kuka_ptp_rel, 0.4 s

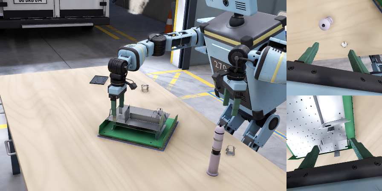R joints 110 3 -99 36 -83 81 -102, 658 -99 881, -2 2 -100, 71 70 0, 83. L joints 128 73 -91 127 101 -98 34, 378 331 1032, -1 0 -100, -34 -94 0, 79. Torso joints 431. Base. Camera 1233 1178 1546, -45 -81 -39, -89 46 6

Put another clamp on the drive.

R: PTP_REL {A1 2.51, A2 0.24, A3 0.78, A4 0.35, A5 0.67, A6 2.53, A7 0.04}
